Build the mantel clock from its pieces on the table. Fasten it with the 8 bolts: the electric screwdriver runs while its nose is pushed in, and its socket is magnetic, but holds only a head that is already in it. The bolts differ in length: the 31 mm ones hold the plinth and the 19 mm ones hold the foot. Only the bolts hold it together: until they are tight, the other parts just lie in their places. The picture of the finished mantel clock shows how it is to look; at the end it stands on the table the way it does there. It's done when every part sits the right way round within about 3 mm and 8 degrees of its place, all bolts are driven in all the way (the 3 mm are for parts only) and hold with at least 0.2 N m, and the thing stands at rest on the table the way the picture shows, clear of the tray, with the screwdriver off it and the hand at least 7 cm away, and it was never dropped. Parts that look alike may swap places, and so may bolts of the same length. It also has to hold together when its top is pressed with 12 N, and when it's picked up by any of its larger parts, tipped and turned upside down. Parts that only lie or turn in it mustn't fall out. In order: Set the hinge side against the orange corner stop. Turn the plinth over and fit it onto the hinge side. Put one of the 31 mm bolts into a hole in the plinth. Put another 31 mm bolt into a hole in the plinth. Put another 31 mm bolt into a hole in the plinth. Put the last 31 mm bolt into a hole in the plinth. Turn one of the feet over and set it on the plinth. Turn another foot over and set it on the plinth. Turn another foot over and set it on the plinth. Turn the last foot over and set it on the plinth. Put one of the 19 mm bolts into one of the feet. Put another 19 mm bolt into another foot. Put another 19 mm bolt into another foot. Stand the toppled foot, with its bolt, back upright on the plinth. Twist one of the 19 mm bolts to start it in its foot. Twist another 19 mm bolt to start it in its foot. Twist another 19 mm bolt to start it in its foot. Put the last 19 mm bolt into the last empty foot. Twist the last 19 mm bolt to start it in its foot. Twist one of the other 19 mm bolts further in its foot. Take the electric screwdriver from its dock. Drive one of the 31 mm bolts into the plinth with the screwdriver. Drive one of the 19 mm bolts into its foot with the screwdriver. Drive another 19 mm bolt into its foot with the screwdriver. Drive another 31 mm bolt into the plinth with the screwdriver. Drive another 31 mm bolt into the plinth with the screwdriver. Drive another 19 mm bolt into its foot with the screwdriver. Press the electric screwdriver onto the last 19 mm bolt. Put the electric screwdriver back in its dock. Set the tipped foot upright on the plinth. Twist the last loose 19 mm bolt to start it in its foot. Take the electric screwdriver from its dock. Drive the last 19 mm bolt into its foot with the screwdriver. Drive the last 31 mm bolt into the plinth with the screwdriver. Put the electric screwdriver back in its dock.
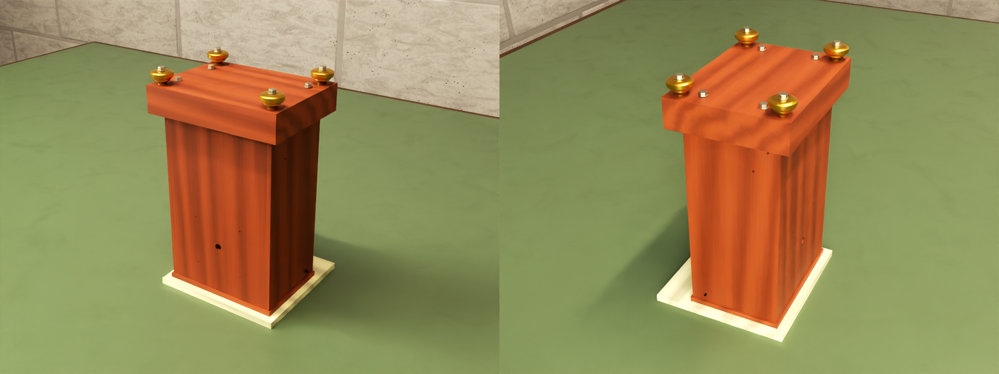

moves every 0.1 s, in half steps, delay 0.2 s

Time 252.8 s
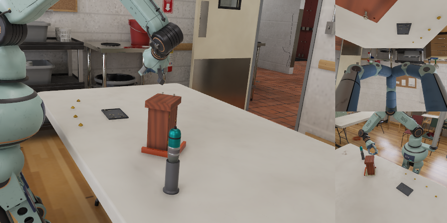C516 R491550550479549585408460500000t500492632i507505632m493504632e439465516

R538528431527520512500
R538534431528518510500
R535534435528516505500
R531534441524514500500
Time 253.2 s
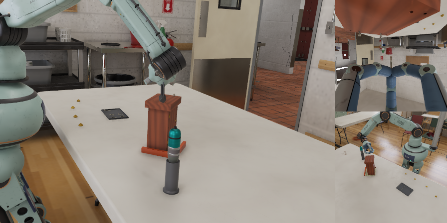C516 R500555535489528595413451505000t500492632i507505632m493504632e445482503

R522532456517510499500
R512530473511504500500
R505518487
hold
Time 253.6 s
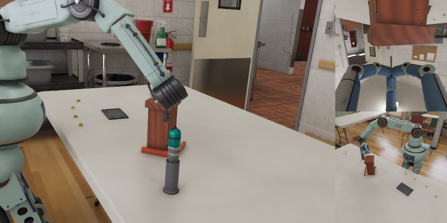C516 R505562525495515599413450504000t500492632i507505632m493504632e448498495

R500502500500502500500
hold
hold
Rm506498497
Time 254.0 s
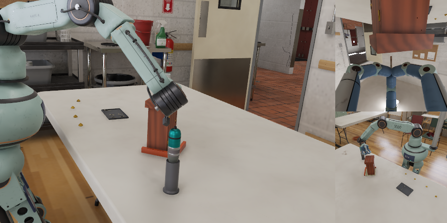C516 R505563524496514599413450504000t500492632i507505632m493504632e448499494

hold
Ri493495494
hold
hold
Rm505498497
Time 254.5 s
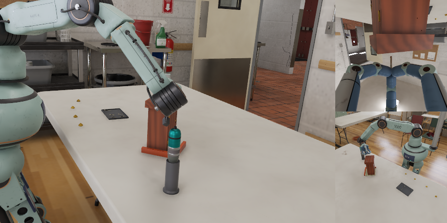C516 R505563524496514599413450504000t500492632i507505632m493504632e448499494

Rt500504497
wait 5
R499500498i494496496m505496496
R499500494
R499502494i494496495
hold
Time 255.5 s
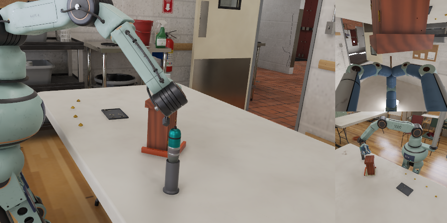C516 R505562524496514599413450504000t500492632i507505632m493504632e448499494

hold
hold
hold
hold
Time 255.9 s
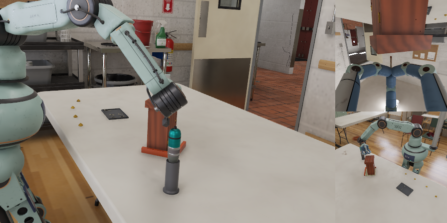C516 R505563523496514599413450504000t500492633i507504632m493504632e447499494

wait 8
R499502498499500498500
R497504499
R498504501
R500506500
R500506500
R500506500
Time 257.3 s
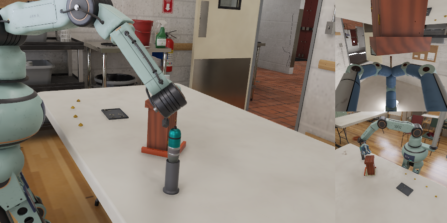C516 R505564523496515599413451504000t500492633i507504632m493504632e448500494

R500506500
R500506500
hold
R500502500m506497496
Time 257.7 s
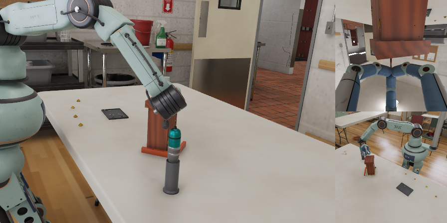C516 R505565523496515599413451504000t500492632i507504632m493504632e448501493

hold
R500502500
hold
hold
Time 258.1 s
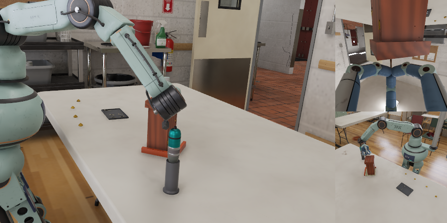C516 R505565523496515599413451504000t500492632i507505632m493504632e448501493

hold
hold
hold
hold
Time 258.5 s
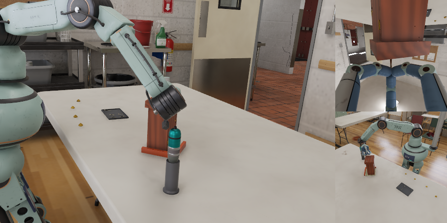C516 R505565523496515599413451504000t500492632i507505632m493504632e448501493

hold
hold
hold
hold
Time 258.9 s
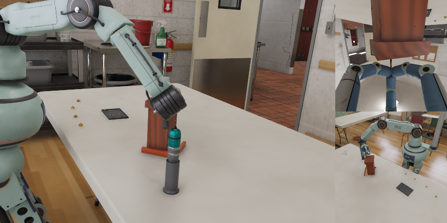C516 R505565523496515599413451504000t500492632i507505632m493504632e448501493

R500500500
R500498500
R500496500
R501498502501500502500
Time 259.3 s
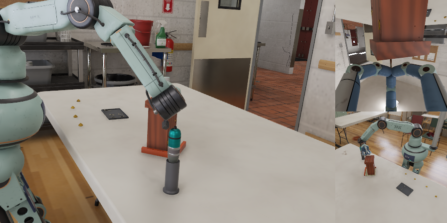C516 R505565523496515599413451504000t500492632i507504632m493504632e448501493

hold
R500502500
R500502500
R500502500
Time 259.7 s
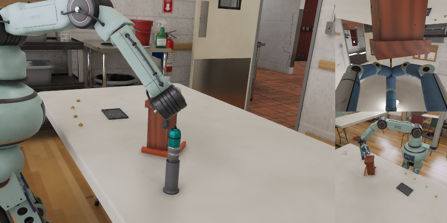C516 R505565524496514599413450504000t500492632i507504632m493504632e448501494

R500502500
R500502500
R500502500
hold
hold
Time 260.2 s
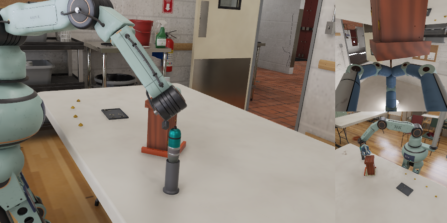C516 R505565524496514599413450504000t500492632i507504632m493504632e448501494

hold
hold
hold
hold
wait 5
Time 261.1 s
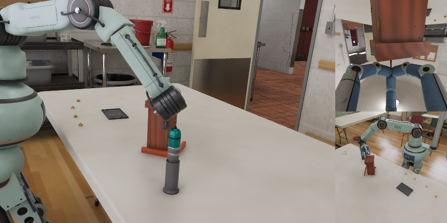C516 R505565524496514599413450504000t500492632i507504632m493504632e448501494

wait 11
R500502500
hold
hold
hold
R500500496
R499500494t500502498i497498497m503498498
Rt500501500i499500500m501500500
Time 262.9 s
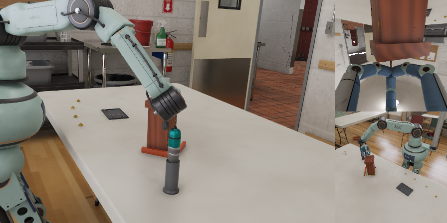C516 R505566524496514599413450504000t500492632i507504632m493504632e448501493

Rt500498500i502501500m498501500
Rt500497500i503501500m497502500
Ri503501500
Rt500498500
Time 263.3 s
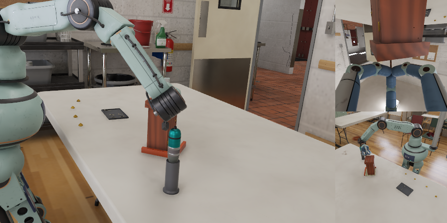C516 R505566523496514599413450504002t500491633i508505633m493504632e448502493

Rt500495500i504502500m496502501
R500498500m496502501
R500496500
R499494498
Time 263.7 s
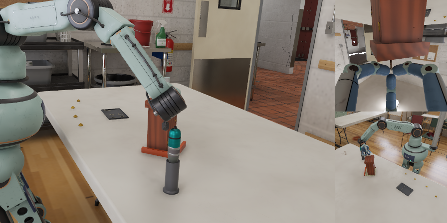C516 R505566523496514599413450504010t500487633i511507632m489506632e448501493

R500494496
R501492493
R501488491
R501486487
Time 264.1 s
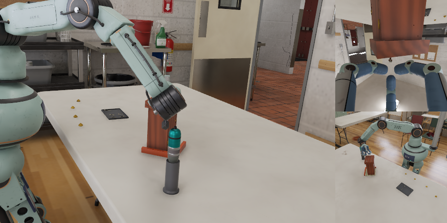C516 R505564522496515599413450504015t500484633i513508633m487507633e447501493

R502488488
R500494496
R500498500
hold
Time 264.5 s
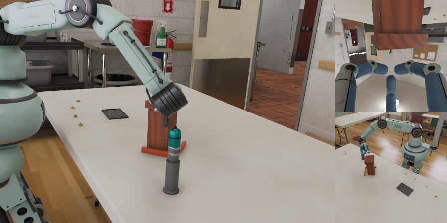C516 R505562520496515599413450504015t500484633i513508633m487507633e447500492

hold
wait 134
R497494497499500503500
R492480492497500503500
R485470504493498503500
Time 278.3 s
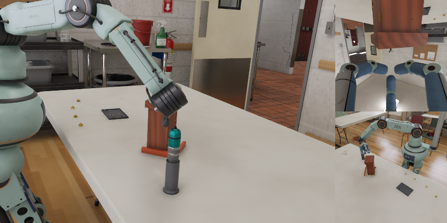C516 R505562520496515599414450504015t500484633i513508633m487507633e447499492

R470466537485494506500
R459462566477490508500
R453458579473486503500
R452464582471482497500
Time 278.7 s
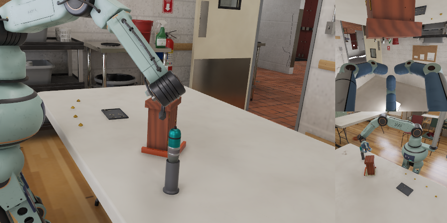C516 R500555525493522597416447506015t500484633i513508633m487507633e444484498

R452472582469480494500
R455484578470478491500
R458494575472476490500
R461508571473476492500
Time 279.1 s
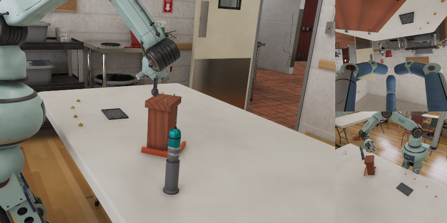C516 R489549542482543588413450507015t500484633i513508633m487507633e438464513

R462520569475474491500
R462532569476472491500
R462540569478472490500
R461542567480470489500
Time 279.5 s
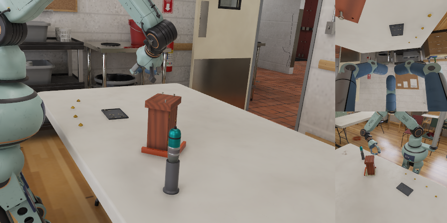C516 R480552558470561574410457499015t500484633i513508633m487507633e434457526

R460542565482470488500
R462540562483470490500
R464538557484470487500
R465538556486470487500
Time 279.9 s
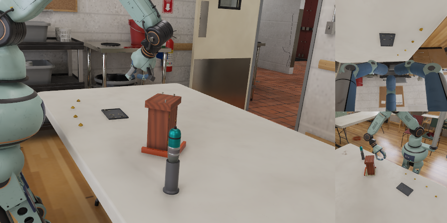C516 R471562572461573556408464484015t500484633i513508633m487507633e433455539

R466538558487468486500
R467540560489468485500
R467538560489470485500
R466538558491470484500
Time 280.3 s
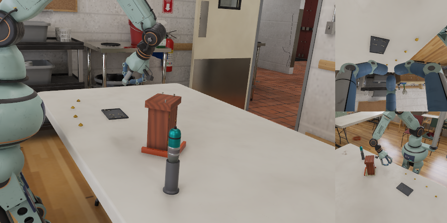C516 R463571584458583537411470465015t500484633i513508633m487507633e431456551

R465538556494468485500
R465538554494468485500
R467538555494468485500
R467538555496466485500
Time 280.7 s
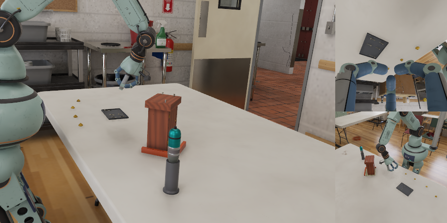C516 R456580596460589522419477447015t500484633i513508633m487507633e429458563

R469538555497468484500
R466538554497468484500
R465534554499468483500
R465534554502468484500
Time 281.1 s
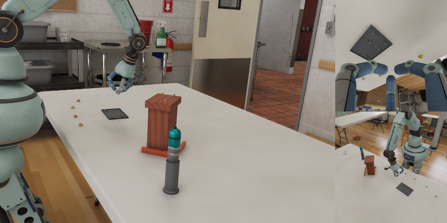C516 R449589608467594509432483428015t500484633i513508633m487507633e425461575

R465536556502468484500
R465538556502466484500
R466538554504468485500
R466538554504468485500
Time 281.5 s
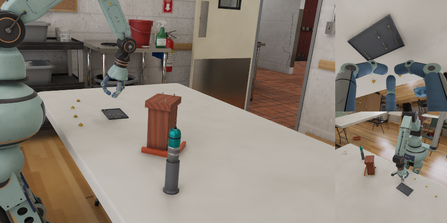C516 R442597620477597502451490413015t500484633i513508633m487507633e420465586

R466538552504468485500
R467538549507472486500
R471536543506476489500
R481534532505482491500
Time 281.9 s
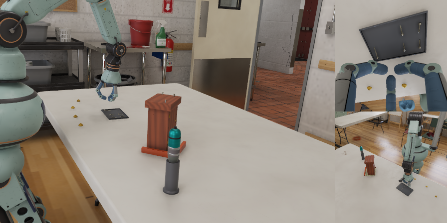C516 R434606632488599500473497404015t500484633i513508633m487507633e414470596

R490536517
R498530505502498499500
hold
R500502500
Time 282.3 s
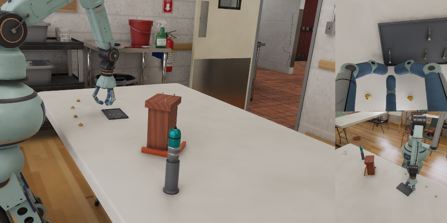C516 R431614638493600502483501401015t500484633i513508633m487507633e413476600

hold
hold
hold
hold
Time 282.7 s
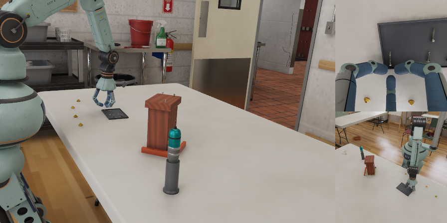C516 R431614638493600502484501401015t500484633i513508633m487507633e413476601

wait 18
R500506500500498500500
R499518503
R498526505502496499500
R499524503
R500516500
R505506502
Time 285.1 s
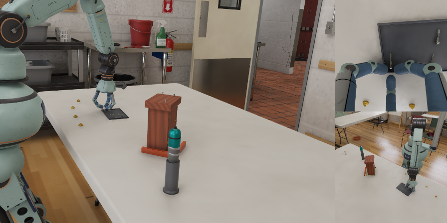C516 R431618639493600503486502401015t500484633i513508633m487507633e414480602

R508502503
R508500503
R508500503
R508500503
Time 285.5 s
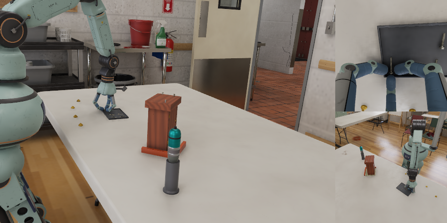C516 R432620639493600503486502401015t500485632i513508633m487507633e414481602

R508500503
hold
hold
R498502496
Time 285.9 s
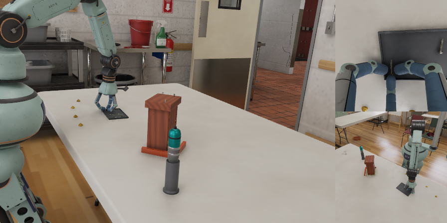C516 R433620640493600503486502401015t500485632i513508633m487507633e415481602

R499502492500498500500
R502502488498490501500
R503502488498482501500
R506500489500480500500
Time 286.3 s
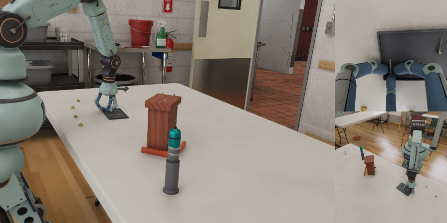C516 R433620639493600503488502401015t500485632i513508633m487507633e415481602

R505500491500484500500
R502500495500492500500
R500500500
R499502507
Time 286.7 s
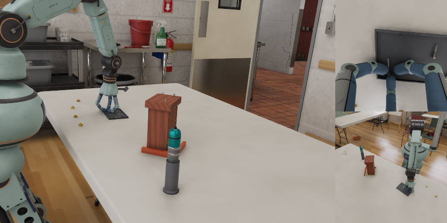C516 R434620636492600501500502400015t500484632i513508633m487507633e416481601

R498504512
hold
R499502503
hold
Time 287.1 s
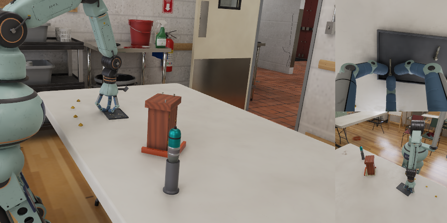C516 R434620638492600501501502400014t500485632i513507632m487507633e416482602

hold
Rt500499501
hold
Rm500501500
hold
Ri501501501
Rt500504501i496498500m504498500
hold
Rt500504500m504497500
R500500500t500505500i496498500m504497500
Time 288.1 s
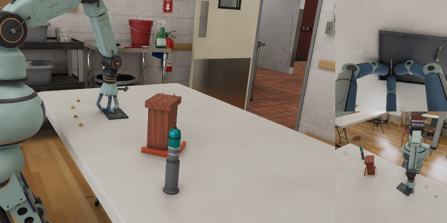C516 R434620638492600502501502400009t500488633i511506632m489507633e416482602

Ri496498500m504497500
Rt500504500i496498500m504497500
R500502500t500500499i499499499m501499499
Rt500502498i497498497m504498496
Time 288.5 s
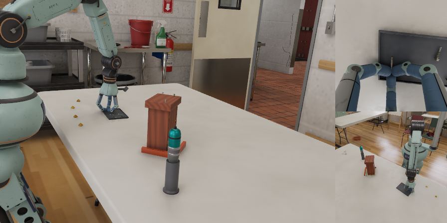C516 R434620638493600502501502400001t500492633i508505633m492504633e416482602

Rt500503497i496498496m505497495
Rt500503498
Rm504498497
Rt500503498i496497497m505498497
Rt500504498i495497496m505497496
Rm506497496
R500498500i494497496
R500496500
